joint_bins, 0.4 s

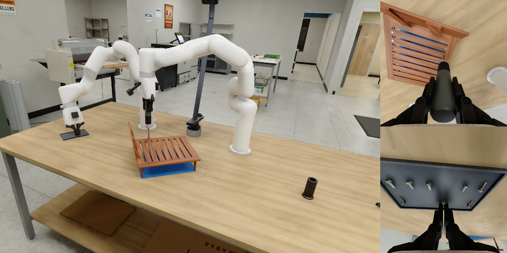R joints 95 -27 -141 126 5 43 59, 406 -607 32, 13 35 -93, -93 36 0, 2. L joints 36 13 22 94 -6 74 30, 362 -115 274, 1 1 -100, -50 -87 -1, 32. Camera 1315 540 646, -85 -37 -38, -42 91 5

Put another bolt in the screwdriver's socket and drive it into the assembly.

128 128 128 128 128 128 128 0 127 126 128 130 129 128 127 0
